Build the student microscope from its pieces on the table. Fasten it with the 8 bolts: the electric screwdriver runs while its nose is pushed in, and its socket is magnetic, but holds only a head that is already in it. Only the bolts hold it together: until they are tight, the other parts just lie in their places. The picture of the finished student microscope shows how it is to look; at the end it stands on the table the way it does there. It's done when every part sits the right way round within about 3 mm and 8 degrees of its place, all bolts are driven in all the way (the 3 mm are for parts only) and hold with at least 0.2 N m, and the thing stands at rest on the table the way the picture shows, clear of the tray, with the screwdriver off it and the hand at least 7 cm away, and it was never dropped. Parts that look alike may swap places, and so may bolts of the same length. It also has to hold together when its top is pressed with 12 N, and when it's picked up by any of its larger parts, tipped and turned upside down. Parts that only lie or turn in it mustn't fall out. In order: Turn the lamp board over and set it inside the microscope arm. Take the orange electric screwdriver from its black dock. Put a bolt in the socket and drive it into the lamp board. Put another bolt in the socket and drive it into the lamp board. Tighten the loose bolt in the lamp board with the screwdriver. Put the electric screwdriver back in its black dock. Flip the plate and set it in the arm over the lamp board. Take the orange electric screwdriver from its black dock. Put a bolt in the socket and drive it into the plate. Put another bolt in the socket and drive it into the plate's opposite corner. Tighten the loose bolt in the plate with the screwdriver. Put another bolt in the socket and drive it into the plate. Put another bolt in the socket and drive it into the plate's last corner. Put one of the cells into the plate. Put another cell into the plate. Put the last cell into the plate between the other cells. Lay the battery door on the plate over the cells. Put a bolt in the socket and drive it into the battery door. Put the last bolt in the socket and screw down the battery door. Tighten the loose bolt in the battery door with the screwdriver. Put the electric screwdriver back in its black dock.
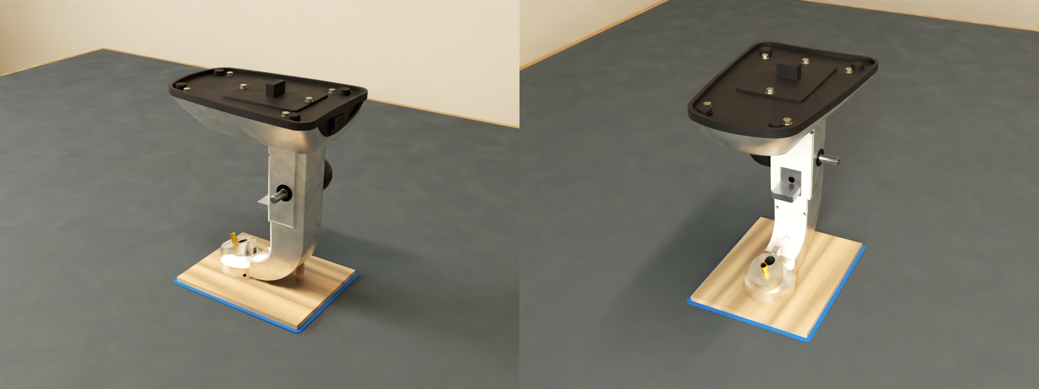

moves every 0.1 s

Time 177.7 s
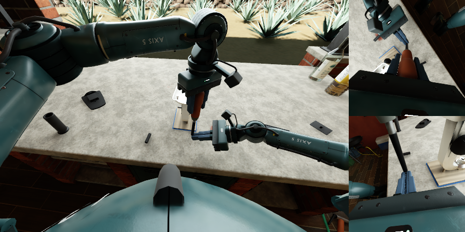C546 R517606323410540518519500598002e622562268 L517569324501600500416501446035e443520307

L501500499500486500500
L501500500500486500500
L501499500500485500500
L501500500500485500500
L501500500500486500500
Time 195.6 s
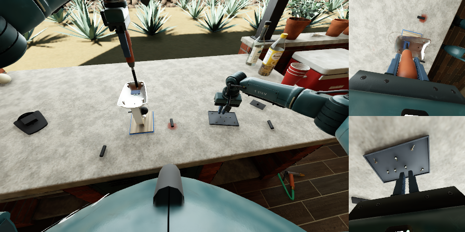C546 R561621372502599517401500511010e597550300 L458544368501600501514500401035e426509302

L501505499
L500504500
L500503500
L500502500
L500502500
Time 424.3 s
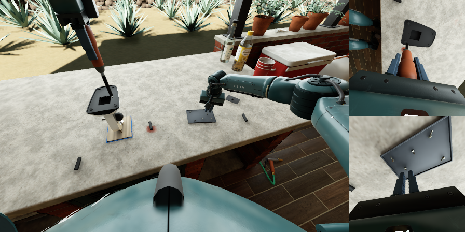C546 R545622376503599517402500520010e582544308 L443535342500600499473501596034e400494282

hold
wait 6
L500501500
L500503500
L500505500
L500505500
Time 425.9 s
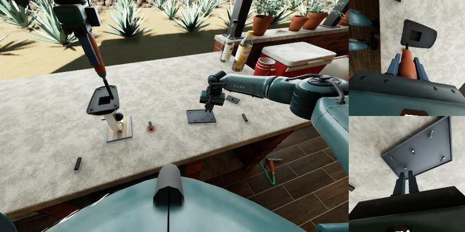C546 R545622376503599517402500520010e582544308 L442539342500600499473501596034e399496283

L499505500
L499504500
L499502500
L500502500
hold
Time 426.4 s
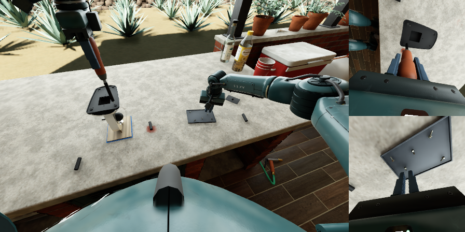C546 R545622376503599517402500520010e582544308 L442541342500600499473501596034e398497283

L500501499
L500501499
L499502499
L499502500
L500502500
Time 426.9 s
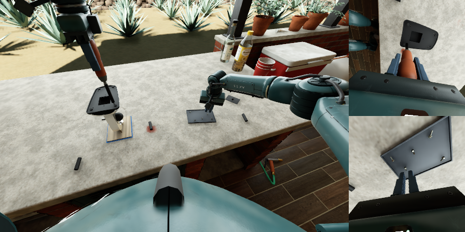C546 R545622376503599517402500520010e582544308 L442543342500600499473501596034e398498283

L500499500
hold
hold
hold
hold
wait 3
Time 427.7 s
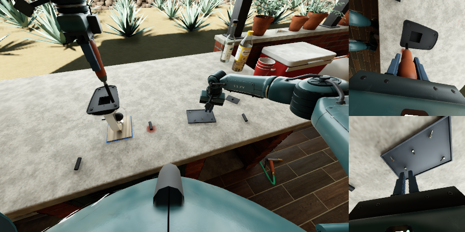C546 R545622376503599517402500520010e582544308 L442543342500600499473501596034e398498283

hold
hold
hold
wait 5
L500498501
L501497500
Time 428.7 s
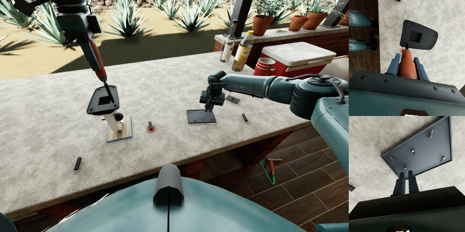C546 R545622376503599517402500520010e582544308 L442542342500600499473501596034e398498283

L502497499
L502498497501500500500
hold
hold
L499500500
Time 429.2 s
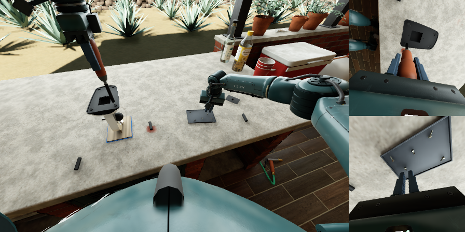C546 R545622376503599517402500520010e582544308 L442542341500600500473500596034e398497282

L500501500
L500502500
L500502500
L500501500
L500499500
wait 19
L500500499
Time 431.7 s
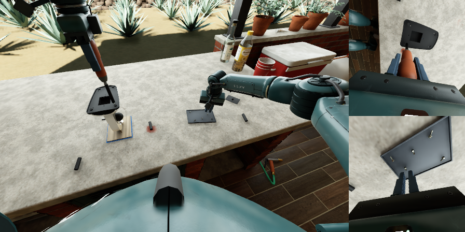C546 R545622376503599517402500520010e582544308 L442543342500600499473500596034e397498282

hold
L500501499
L500501499
hold
L501499500
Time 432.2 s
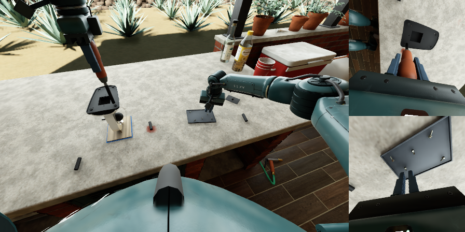C546 R545622376503599516402500520010e582544308 L442543341500600500473500596034e397498282

hold
L500500501
hold
L499500500
L499500499
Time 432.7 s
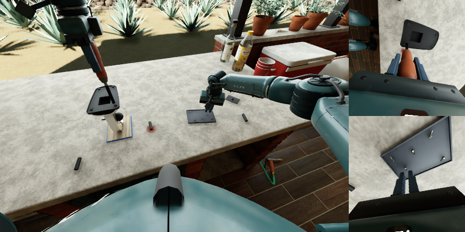C546 R545622376503599517402500520010e582544308 L442543341500600499473501596034e397498282

hold
L500501499
L501501499
L501501500
hold
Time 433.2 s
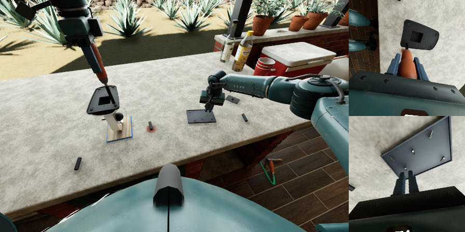C546 R545622377503599517402500520010e582544308 L442544341500600500473500596034e397498282

hold
L500500500
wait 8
Le494528511
hold
hold
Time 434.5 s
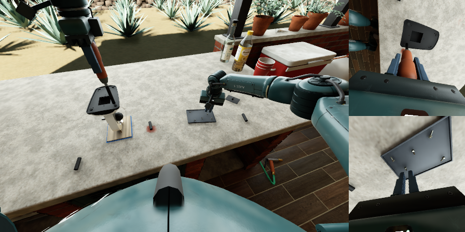C546 R545622376503599516402500520010e582544308 L442544341500600499473500596034e395505285

hold
hold
hold
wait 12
L499499500
hold
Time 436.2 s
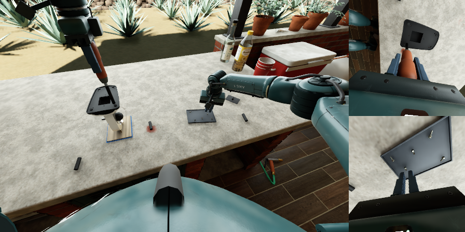C546 R545622376503599517402500520010e582544308 L442544341500600499473501596034e395505285

hold
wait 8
L500501500
L500503500
L499505500
hold
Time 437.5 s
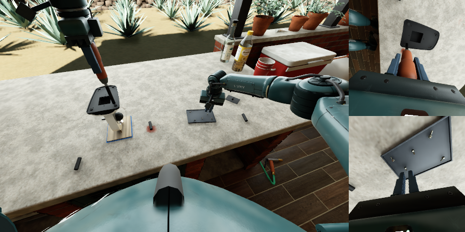C546 R545622377503599517402500520010e582544308 L442544341500600500473500596034e395505285

hold
hold
L500504500
hold
hold
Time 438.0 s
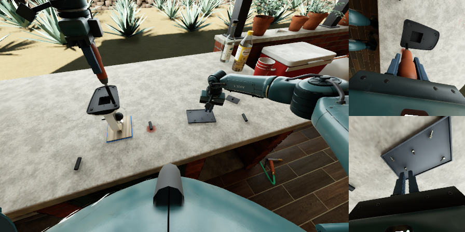C546 R545622377503599517402500520010e582544308 L442544341500600500473500596034e395505285

L499504501
hold
hold
L499504500
hold
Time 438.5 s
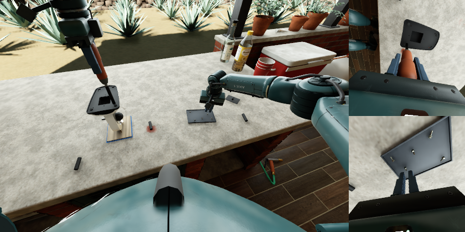C546 R545622377503599517402500520010e582544308 L442544341500600499473501596034e395505285

hold
hold
hold
hold
Le499517507
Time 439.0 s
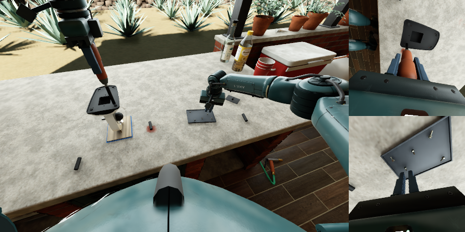C546 R545622377503599517402500520010e582544308 L442544341500600500473500596034e395506285

hold
hold
hold
L500503500
L500501500e501495499
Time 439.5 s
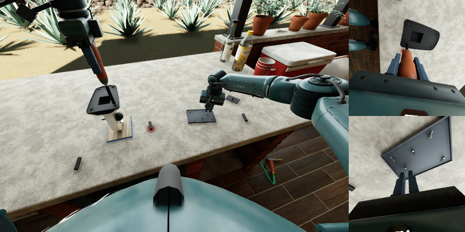C546 R545622377503599517402500520010e582544308 L442544341500600500473500596034e395509287

L500495500e502489498
L500487499e504484496
L500481499e506482496
L500481499
L500488500e504490498
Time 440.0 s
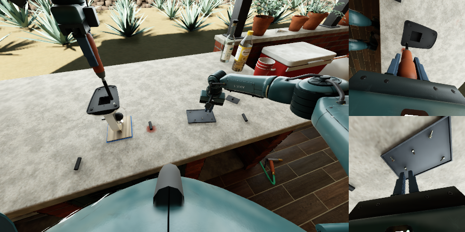C546 R545622377503599517402500520010e582544308 L442538341500600500473500596034e396503285

L500494501
hold
hold
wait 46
R500501500
R500503500
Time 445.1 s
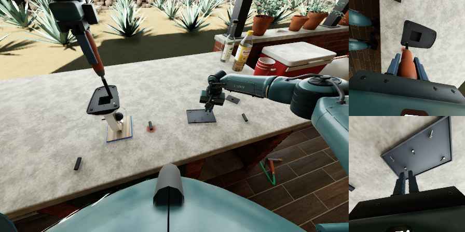C546 R545622376503599517402500520010e582544308 L442537341500600499473500596034e397502285

R500505500
R500505500
R500505500
R500504500
R501504500
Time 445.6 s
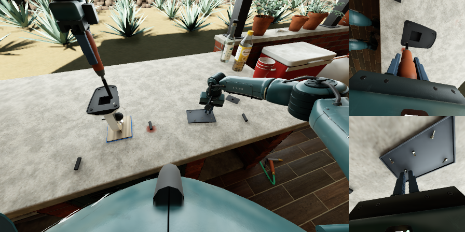C546 R545625376503599516402500520010e581545308 L442537341500600499473500596034e397502285

R501503500
R500503500
R499503500
R499503500
R500500500
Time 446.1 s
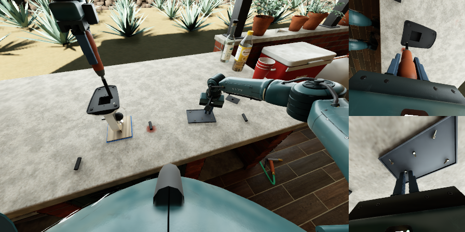C546 R545626377503599517402500520010e581546308 L442537341500600500473500596034e397502285

hold
hold
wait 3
R500500500500500500490
hold
hold
